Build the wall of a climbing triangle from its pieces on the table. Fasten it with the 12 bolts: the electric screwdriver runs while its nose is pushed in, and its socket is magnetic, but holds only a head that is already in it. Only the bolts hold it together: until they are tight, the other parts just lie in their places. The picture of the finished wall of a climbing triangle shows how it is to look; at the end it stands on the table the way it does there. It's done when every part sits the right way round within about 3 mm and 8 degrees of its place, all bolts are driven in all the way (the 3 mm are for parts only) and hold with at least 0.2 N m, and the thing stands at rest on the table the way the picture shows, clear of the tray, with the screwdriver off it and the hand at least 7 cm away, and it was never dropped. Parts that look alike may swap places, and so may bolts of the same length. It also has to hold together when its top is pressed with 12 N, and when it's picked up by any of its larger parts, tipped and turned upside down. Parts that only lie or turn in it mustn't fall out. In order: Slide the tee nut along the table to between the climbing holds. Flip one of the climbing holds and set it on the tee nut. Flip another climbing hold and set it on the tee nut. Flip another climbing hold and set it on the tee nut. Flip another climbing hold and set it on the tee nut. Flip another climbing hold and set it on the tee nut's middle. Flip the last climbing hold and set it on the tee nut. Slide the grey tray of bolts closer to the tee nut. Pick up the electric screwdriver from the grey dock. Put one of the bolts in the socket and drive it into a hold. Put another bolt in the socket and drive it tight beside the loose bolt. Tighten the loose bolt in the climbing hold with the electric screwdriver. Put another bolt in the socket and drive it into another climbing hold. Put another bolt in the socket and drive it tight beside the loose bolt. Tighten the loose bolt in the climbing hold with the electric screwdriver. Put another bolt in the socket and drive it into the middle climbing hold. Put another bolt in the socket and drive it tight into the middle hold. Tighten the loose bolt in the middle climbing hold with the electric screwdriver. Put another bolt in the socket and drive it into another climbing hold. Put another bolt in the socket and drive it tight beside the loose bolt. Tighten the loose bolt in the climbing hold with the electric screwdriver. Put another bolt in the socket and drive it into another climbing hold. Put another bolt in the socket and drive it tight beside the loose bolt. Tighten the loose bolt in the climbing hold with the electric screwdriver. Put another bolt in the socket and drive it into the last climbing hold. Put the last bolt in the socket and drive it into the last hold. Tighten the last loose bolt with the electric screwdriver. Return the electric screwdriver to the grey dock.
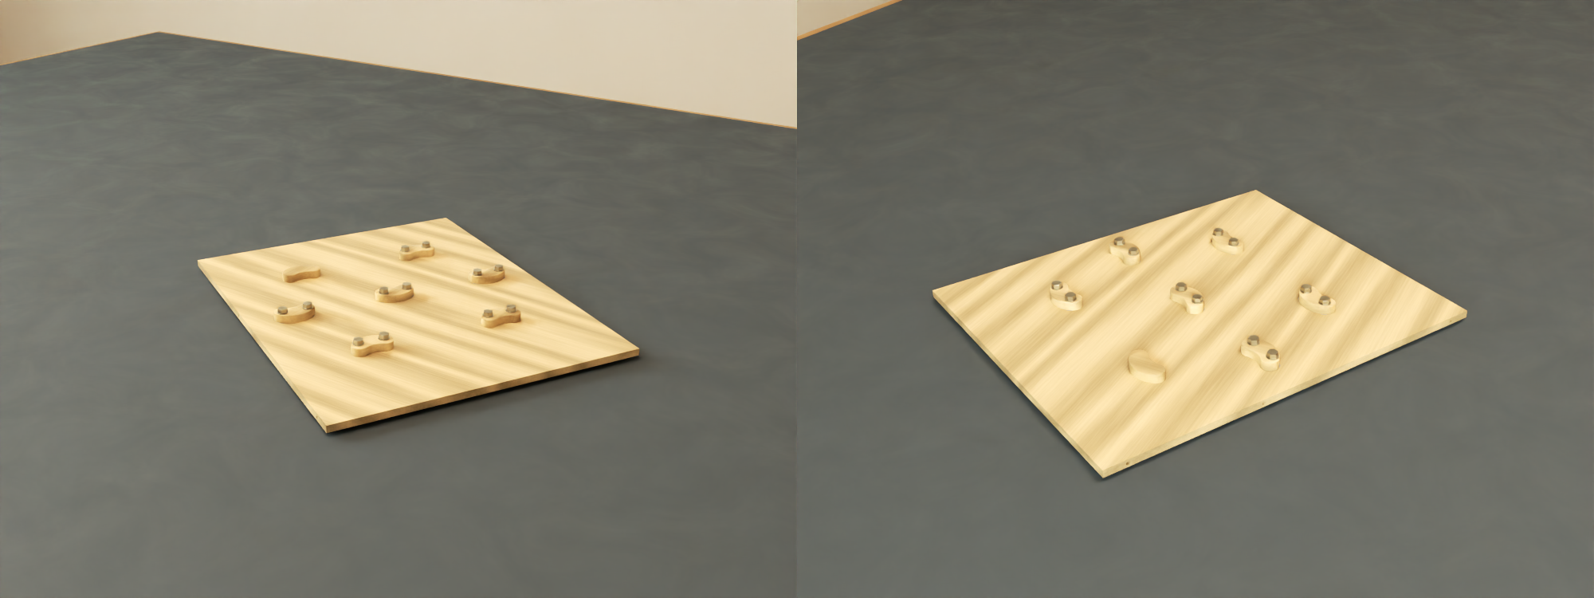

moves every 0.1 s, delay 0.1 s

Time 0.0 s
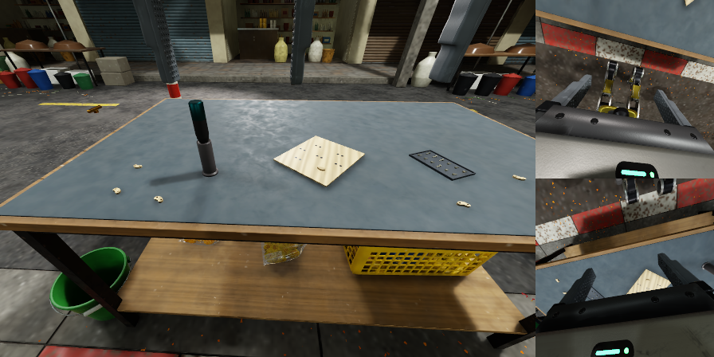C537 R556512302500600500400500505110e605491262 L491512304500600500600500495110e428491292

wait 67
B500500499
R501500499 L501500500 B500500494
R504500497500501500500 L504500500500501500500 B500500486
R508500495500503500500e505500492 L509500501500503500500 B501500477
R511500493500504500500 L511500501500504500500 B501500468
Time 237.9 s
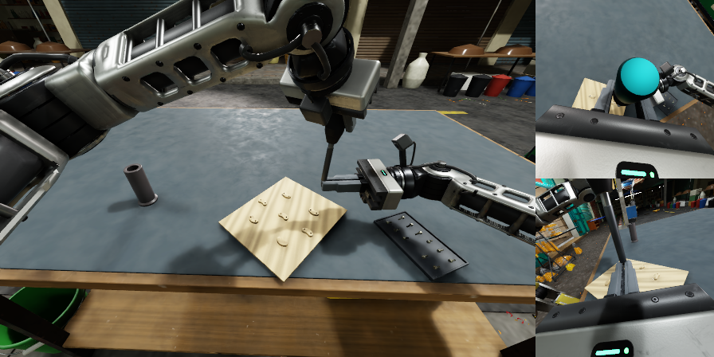C538 R528566333400507504504500600002e616554267 L531535336543571556579500439035e439521308

L500500499
hold
hold
hold
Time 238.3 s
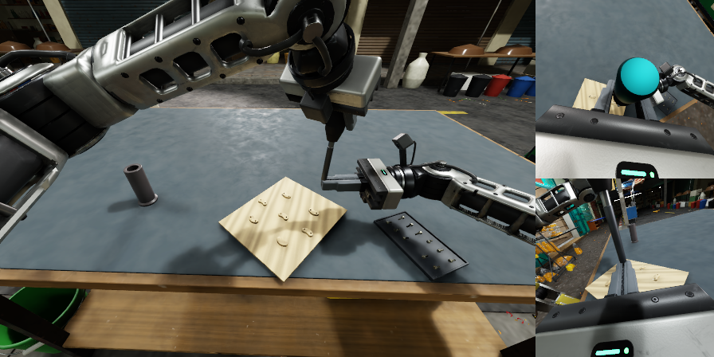C538 R528566333400507504504500600001e616554267 L531534336543571556579500439035e439520307

hold
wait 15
R500500500500500500510
hold
hold
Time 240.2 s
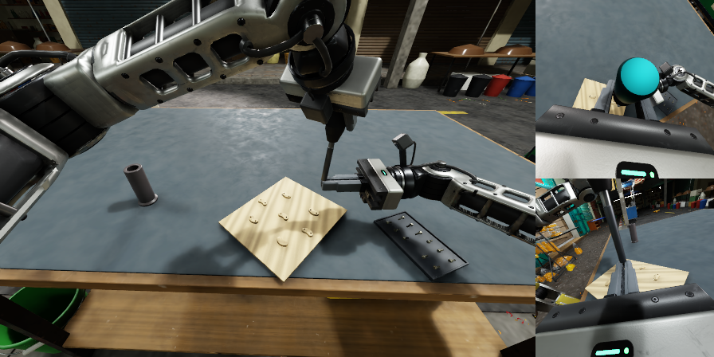C538 R528566333400507505505500600011e616554267 L531534336544571556579500439035e439520307

hold
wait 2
L500498501
L500495501
R500500500 L501490500
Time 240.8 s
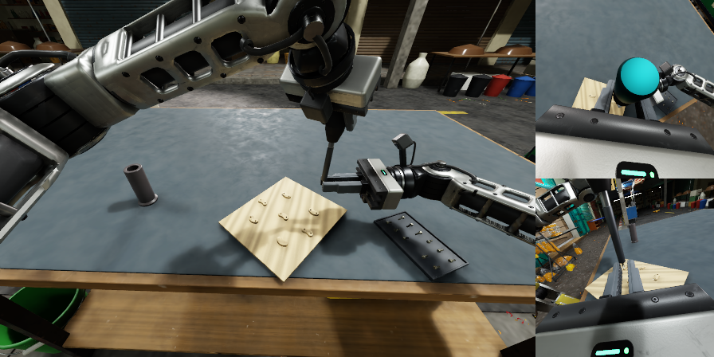C538 R528566333400507504504500600011e616554268 L531534336543571555579500439035e440520307

L500485499
R501500500 L498486499
R505499499 L493494499
R511498499 L486505499
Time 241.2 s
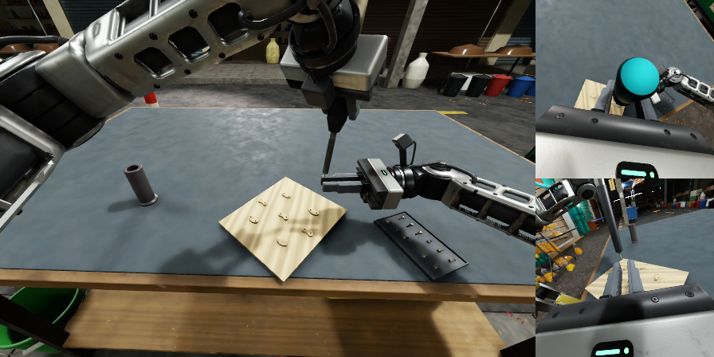C538 R528566333400506504504500600011e616554268 L531529336543571556579500439035e440518307

R519498498501500498500 L475514498e476515500
R526500497501500492497 L466519496
R529505494503499481508 L461521495
R530510490504498472500 L459521494
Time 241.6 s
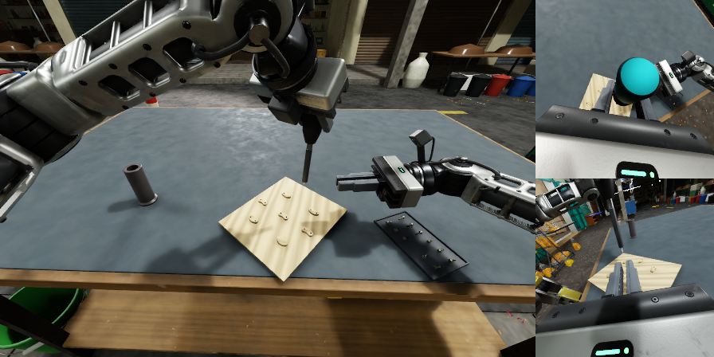C538 R537566332401515504504499600009e619551264 L519536335544571556579500439035e430523307

R530512489505498467497e510470490 L457522494
R529513489504497466500 L458523495
R528513489504496466500 L463524496
R529513489503495466505 L471524497
